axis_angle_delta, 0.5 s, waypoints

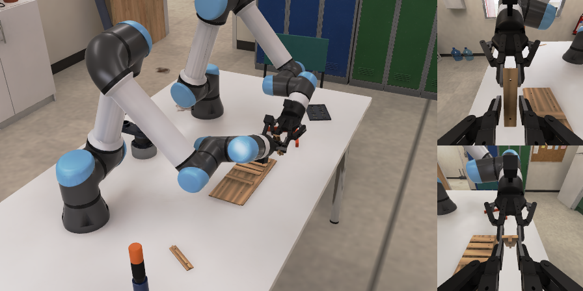R 554 -22 199, 1 91 -42, 100 -1 1, 22. L 555 37 179, 0 -90 -43, -100 1 -1, 30. Camera 1014 -1300 1013, -40 76 -52, 89 45 -2

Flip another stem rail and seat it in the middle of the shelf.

right rotation: 0.27 0.07 0.96 0.2; gripper: 1.7
left position: 0.0 0.0 0.0; rotation: 0.00 0.00 -1.00 0.5; gripper: 1.8
